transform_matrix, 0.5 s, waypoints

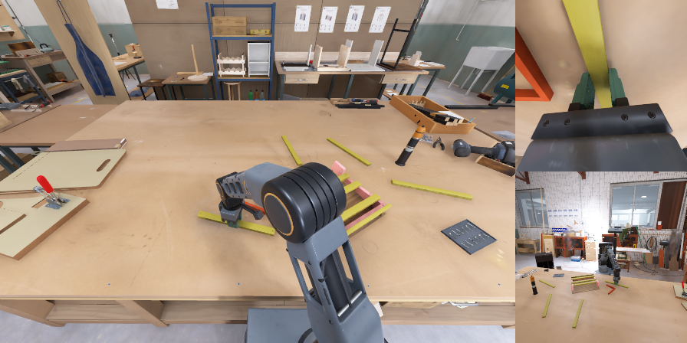R 443 257 783, 0 0 -100, -97 26 0, 26. Base. Camera 25 167 1382, 76 1 -65, 1 -100 0
matrix: -0.260 -0.966 0.001 0.443 -0.966 0.260 0.000 0.257 0.000 -0.001 -1.000 0.783; gripper: 0.026
base: 0.000 0.000 0.000

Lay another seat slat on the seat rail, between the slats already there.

matrix: -0.259 -0.966 -0.003 0.450 -0.966 0.259 -0.009 0.226 0.010 0.001 -1.000 0.829; gripper: 0.000
